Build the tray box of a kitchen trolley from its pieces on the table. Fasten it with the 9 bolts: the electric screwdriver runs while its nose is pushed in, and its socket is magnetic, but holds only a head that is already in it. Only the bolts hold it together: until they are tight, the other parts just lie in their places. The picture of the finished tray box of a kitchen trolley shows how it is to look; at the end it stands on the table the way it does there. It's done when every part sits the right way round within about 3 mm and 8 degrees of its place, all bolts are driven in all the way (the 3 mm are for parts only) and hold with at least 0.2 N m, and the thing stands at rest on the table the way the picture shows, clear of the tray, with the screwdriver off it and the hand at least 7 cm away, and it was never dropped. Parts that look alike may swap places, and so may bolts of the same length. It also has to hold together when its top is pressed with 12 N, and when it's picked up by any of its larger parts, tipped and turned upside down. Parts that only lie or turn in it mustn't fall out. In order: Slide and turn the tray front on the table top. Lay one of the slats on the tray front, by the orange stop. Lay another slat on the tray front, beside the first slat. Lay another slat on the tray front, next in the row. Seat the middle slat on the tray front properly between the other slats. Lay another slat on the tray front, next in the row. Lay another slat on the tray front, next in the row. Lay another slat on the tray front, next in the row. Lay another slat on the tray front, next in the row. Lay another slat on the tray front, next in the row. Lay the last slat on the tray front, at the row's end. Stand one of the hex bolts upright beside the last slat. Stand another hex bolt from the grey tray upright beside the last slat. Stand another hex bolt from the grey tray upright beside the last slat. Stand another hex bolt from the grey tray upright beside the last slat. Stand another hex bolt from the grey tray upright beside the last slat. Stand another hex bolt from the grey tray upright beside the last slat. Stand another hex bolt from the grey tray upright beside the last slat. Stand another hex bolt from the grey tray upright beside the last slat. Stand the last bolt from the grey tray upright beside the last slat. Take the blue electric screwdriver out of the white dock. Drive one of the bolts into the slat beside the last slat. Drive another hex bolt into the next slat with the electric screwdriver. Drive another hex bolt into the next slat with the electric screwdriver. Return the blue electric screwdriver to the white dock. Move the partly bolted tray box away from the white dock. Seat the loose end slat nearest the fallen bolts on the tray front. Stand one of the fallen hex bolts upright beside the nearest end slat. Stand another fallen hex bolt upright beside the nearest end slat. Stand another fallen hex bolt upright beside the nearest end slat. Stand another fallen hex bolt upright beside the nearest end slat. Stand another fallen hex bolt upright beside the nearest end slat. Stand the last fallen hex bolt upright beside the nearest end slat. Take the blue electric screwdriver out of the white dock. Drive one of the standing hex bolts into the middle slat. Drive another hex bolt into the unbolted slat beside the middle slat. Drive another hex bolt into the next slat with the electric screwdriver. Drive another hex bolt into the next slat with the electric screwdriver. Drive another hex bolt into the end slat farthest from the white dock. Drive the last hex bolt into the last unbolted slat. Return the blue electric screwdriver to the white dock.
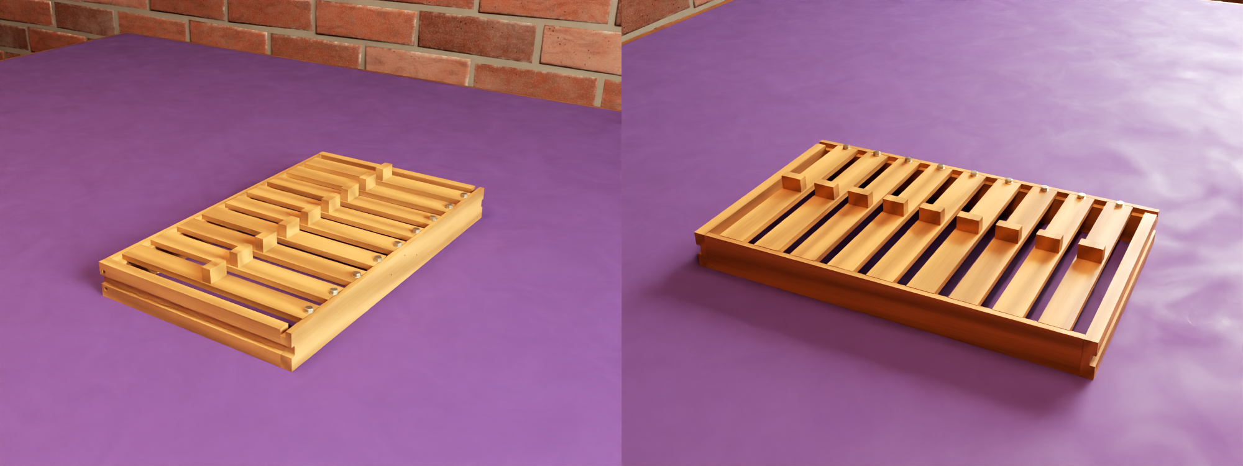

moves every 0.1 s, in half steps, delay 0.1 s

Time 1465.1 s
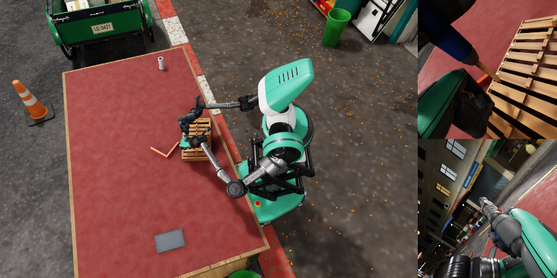C555 R466832488520490403402492481000t567595580i521544581m505537576r488535570l472543574e556866568 L464880490500600501583500444000t521456580i517453624m506457574r491460566l477461560e534845408

R470504432e462482471 L466500425
R477506453e470482487 L473500442
R487506477 L481500460
R495504491 L490498478
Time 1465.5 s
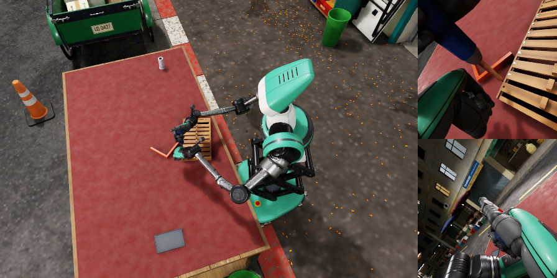C555 R460833473519490402402492481000t567595580i521544581m505537576r488535570l472543574e547863561 L457880473500600501583500444000t521456580i517453624m506457574r491460566l477461560e537843401

L497498490
L501498497
hold
hold
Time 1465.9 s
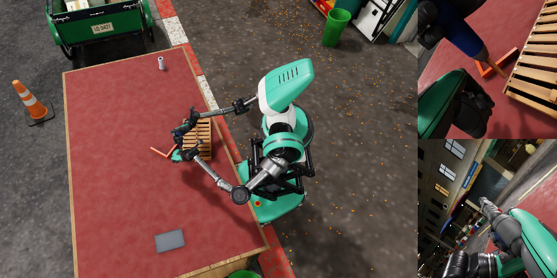C555 R459834472519490402402493482000t567595580i521544581m505537576r488535570l472543574e547863560 L455880470500600501583500444000t521456580i517453624m506457574r491460566l477461560e537842400

hold
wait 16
R503500501
R504504500e502498508
R505510501
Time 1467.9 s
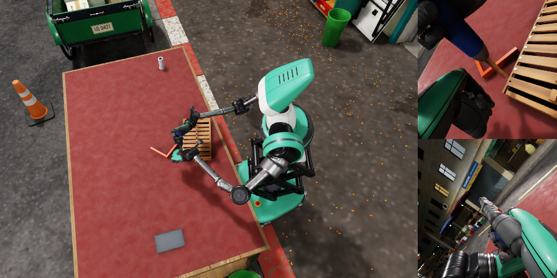C555 R459834472519490402402493482000t567595580i521544581m505537576r488535570l472543574e547863560 L455880470500600500583500444000t521456580i517453624m506457574r491460566l477461560e537842400

R505510501e500498512
R503512501
R502508499
R502506499
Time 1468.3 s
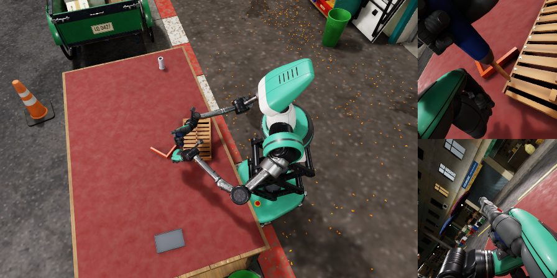C555 R460836472519490402402493482000t567595580i521544581m505537576r488535570l472543574e548863562 L455880470500600500583500444000t521456580i517453624m506457574r491460566l477461560e537842400

R502502499
hold
hold
hold
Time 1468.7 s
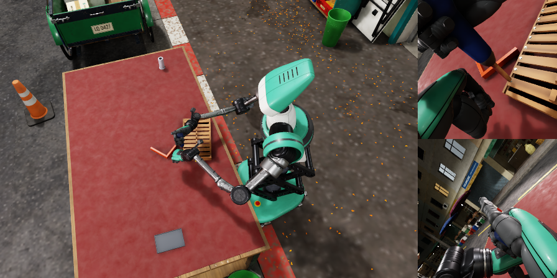C555 R460837472519490402402492482000t567595580i521544581m505537576r488535570l472543574e548863561 L455880470500600500583500444000t521456580i517453624m506457574r491460566l477461560e537842400

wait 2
R500500500
R500496500
R498494501
R496494500
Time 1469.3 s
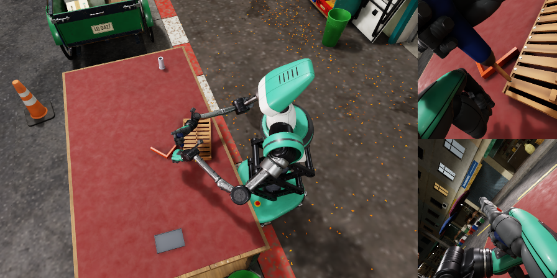C555 R460837472519490402402493482000t567595580i521544581m505537576r488535570l472543574e548863561 L455880470500600500583500444000t521456580i517453624m506457574r491460566l477461560e537842399

R493494500
hold
hold
hold
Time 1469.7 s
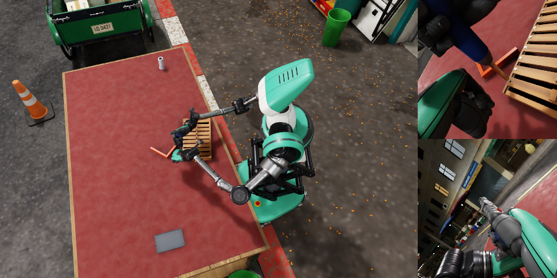C555 R459837472519490402402493482000t567595580i521544581m505537576r488535570l472543574e547863561 L455880470500600500583500444000t521456580i517453624m506457574r491460566l477461560e537842400

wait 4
R501502502
R501504502
hold
R502500499
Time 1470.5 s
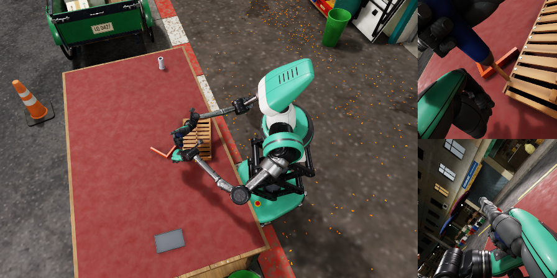C555 R459837472519490402402493482000t567595580i521544581m505537576r488535570l472543574e547863561 L455880470500600500583500444000t521456580i517453624m506457574r491460566l477461560e537842399

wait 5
R500498500
hold
R500502500
hold
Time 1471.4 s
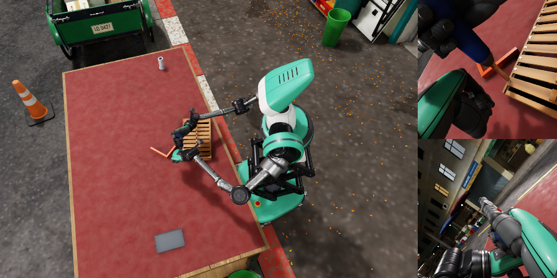C555 R459838472519490402402493482000t567595580i521544581m505537576r488535570l472543574e547863560 L455880470500600500583500444000t521456580i517453624m506457574r491460566l477461560e537842400

hold
hold
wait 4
R502500499
R502502499
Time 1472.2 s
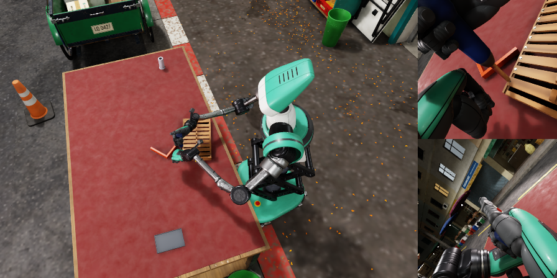C555 R459838472519490402402493482000t567595580i521544581m505537576r488535570l472543574e548863560 L455880470500600500583500444000t521456580i517453624m506457574r491460566l477461560e537842400

R502504499
hold
R503502501
hold
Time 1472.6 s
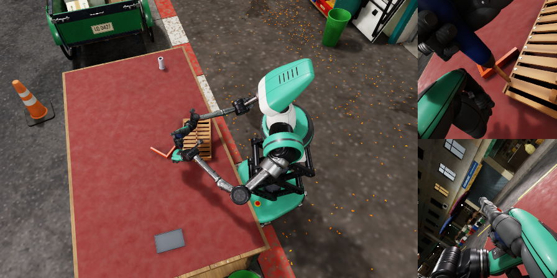C555 R459839472519490402402492482000t567595580i521544581m505537576r488535570l472543574e548863560 L455880470500600500583500444000t521456580i517453624m506457574r491460566l477461560e537842400

R500502500
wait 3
R501498502
R501494502
R500494500500500500500
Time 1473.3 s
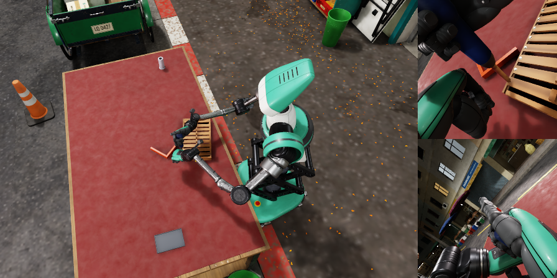C555 R459839472519491402402492482000t567595580i521544581m505537576r488535570l472543574e548863560 L455880470500600500583500444000t521456580i517453624m506457574r491460566l477461560e537842400

R498494501
hold
hold
hold
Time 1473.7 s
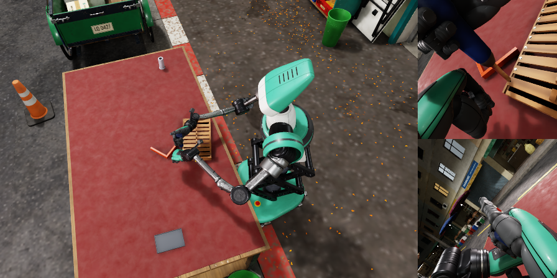C555 R459838472519490402402493482000t567595580i521544581m505537576r488535570l472543574e548863560 L455880470500600500583500444000t521456580i517453624m506457574r491460566l477461560e537842400

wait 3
R502500499
R502502499e499498505
R501504497
hold
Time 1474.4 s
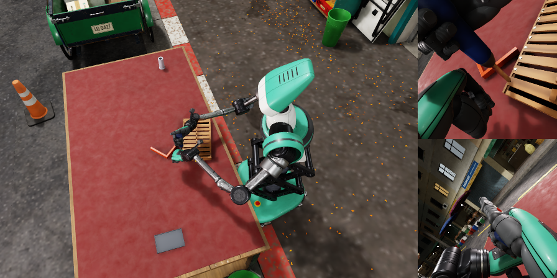C555 R459839472519490402402493482000t567595580i521544581m505537576r488535570l472543574e548863560 L455880470500600500583500444000t521456580i517453624m506457574r491460566l477461560e537842400

hold
hold
hold
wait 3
R502504499
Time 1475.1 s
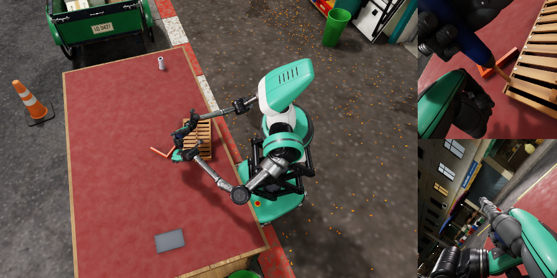C555 R459839472519490402402493482000t567595580i521544581m505537576r488535570l472543574e547863560 L455880470500600500583500444000t521456580i517453624m506457574r491460566l477461560e537842399

hold
R501506497
R499506498
hold
R500506500
hold
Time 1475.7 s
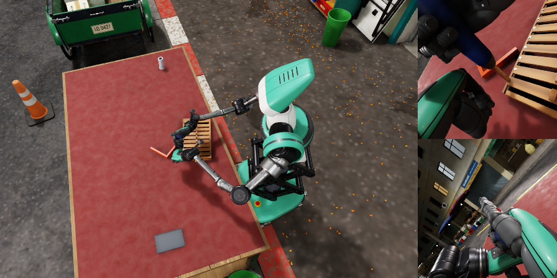C555 R459839471519491402402492482000t567595580i521544581m505537576r488535570l472543574e547863560 L455880470500600500583500444000t521456580i517453624m506457574r491460566l477461560e537842400

R500506500
R500508500
hold
hold
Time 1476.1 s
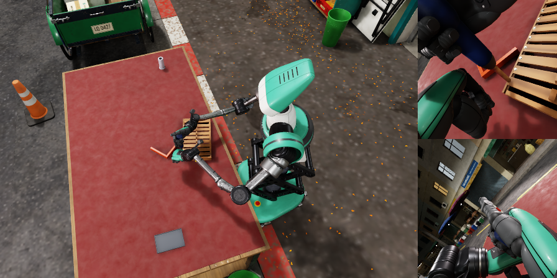C555 R459840471519491402402492482000t567595580i521544581m505537576r488535570l472543574e547863560 L455880470500600500583500444000t521456580i517453624m506457574r491460566l477461560e537842400

hold
R499506498
hold
R500508500
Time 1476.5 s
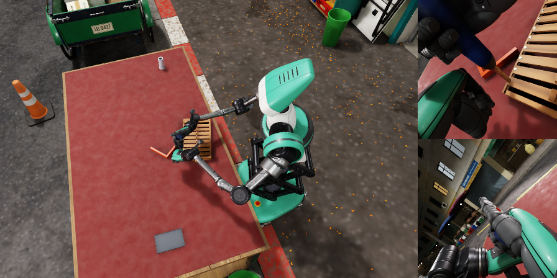C555 R459840471519491402402492482000t567595580i521544581m505537576r488535570l472543574e547863560 L455880470500600500583500444000t521456580i517453624m506457574r491460566l477461560e537842400

hold
R500506500
hold
hold
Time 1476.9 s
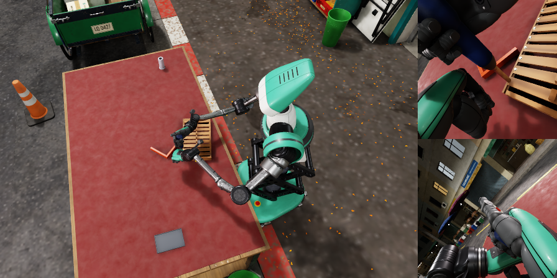C555 R459840471519492402402492482000t567595580i521544581m505537576r488535570l472543574e547863560 L455880470500600500583500444000t521456580i517453624m506457574r491460566l477461560e537842400

R500508500
hold
hold
hold
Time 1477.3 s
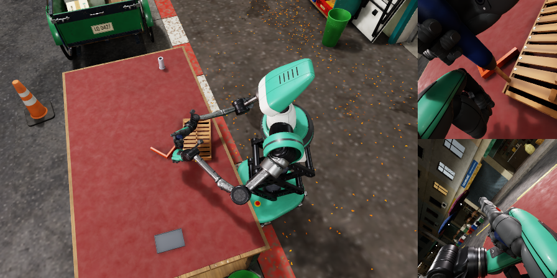C555 R459840471519492402402492482000t567595580i521544581m505537576r488535570l472543574e547863560 L455880470500600500583500444000t521456580i517453624m506457574r491460566l477461560e537842400

hold
hold
hold
Re527528431
